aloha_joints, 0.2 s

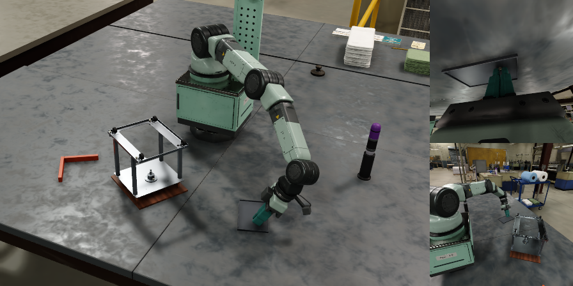R joints -53 88 -18 36 -7 74 127, 473 350 21, 13 -48 -87, 96 27 0, 6. Camera 1627 648 1026, -79 -31 -53, -39 92 4
[-0.925, 1.535, -0.312, 0.630, -0.115, 1.285, 2.212, 0.07]

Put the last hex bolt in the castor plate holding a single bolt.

[-0.922, 1.514, -0.307, 0.661, -0.111, 1.269, 2.203, 0.07]
